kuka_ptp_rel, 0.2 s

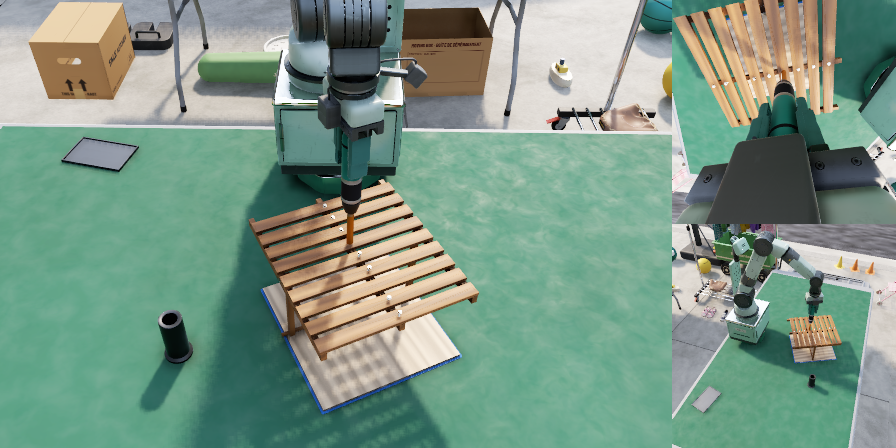R joints -13 16 -7 110 2 54 69, 416 25 336, 0 -1 -100, -89 -45 1, 31. Camera 1165 22 910, -73 -2 -68, -2 100 0

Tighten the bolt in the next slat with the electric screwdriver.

PTP_REL {A1 0.06, A2 -0.33, A3 -0.03, A4 -0.33, A5 -0.05, A6 0.65, A7 -0.05}
GRIP(0.0)
